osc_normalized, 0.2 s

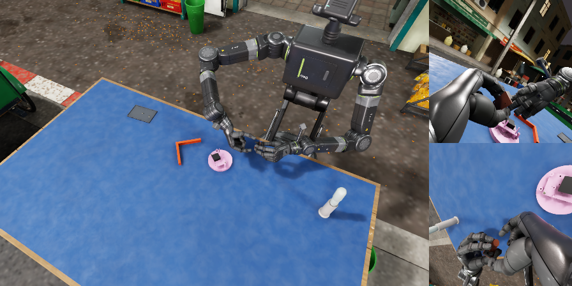R 487 -130 166, -31 94 -16, 45 -1 -89, 30, tips 15 15 125, 15 78 126, 6 43 74, -10 40 66, -21 39 60. L 476 -96 157, 16 -97 -16, -92 -9 -38, 18, tips 15 -29 125, 24 -61 125, 7 -63 126, -10 -41 65, -21 -40 58. Base. Camera 1128 43 1065, -51 -29 -81, -48 88 -1

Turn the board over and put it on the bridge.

[0.000, 0.000, 0.000, 0.000, 0.000, 0.000, 0.36, 0.000, 0.000, 0.000, 0.000, 0.000, 0.000, 0.000, 0.000, 0.000, 0.000, 0.000, 0.000, 0.000, 0.000, 0.000, 0.000, 0.000, 0.000, 0.000, 0.000, 0.000, 0.70, 0.000, 0.000, 0.000, 0.000, 0.000, 0.000, 0.000, 0.000, 0.000, 0.000, 0.000, 0.000, 0.000, 0.000, 0.000, 0.000, 0.000, 0.000]
